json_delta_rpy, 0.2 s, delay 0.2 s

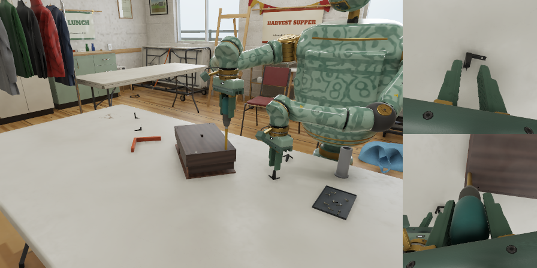R 529 -240 241, 0 0 -100, -26 -97 0, 34. L 455 -79 59, 0 0 -100, -48 -88 1, 22. Base. Camera 1270 286 515, -70 -61 -36, -65 76 -1

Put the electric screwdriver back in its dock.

{"right": {"position": {"x": -0.3, "y": 0.3, "z": 9.7}, "rotation": {"roll": 0.0, "pitch": -0.1, "yaw": 1.8}, "grip": 0.22}}
